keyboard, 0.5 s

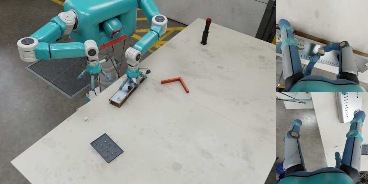R -233 956 1068, 0 100 0, -8 0 -100, 126, tips 0 -70 124, 91 0 113, 0 69 124, -94 0 110. L -23 1052 1149, 0 100 0, 56 0 -83, 18, tips 0 16 111, 91 0 113, 0 -15 111, -93 0 111. Base. Camera 1091, 0 70 71, 100 0 0

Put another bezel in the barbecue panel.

R> a14 f22 s50 e32 x2 index -1 0 1 ring -1 0 -1 L> r5 z5 thumb 0 5 1 index -1 0 2 middle 0 -4 1
